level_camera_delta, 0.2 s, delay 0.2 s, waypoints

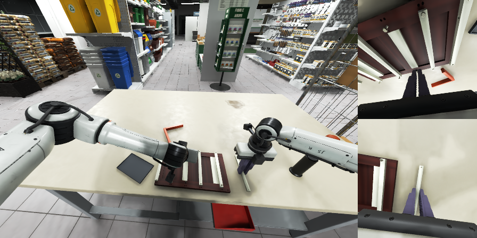R 289 522 286, 0 100 0, 100 0 -7, 12. L 32 498 373, 17 77 62, -96 0 27, 6. Base. Head 4 38. Camera 535, 0 61 79, 100 0 0

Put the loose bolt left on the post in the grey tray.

R500502500500500500489 L447490479500475500494 B500500500 E499500
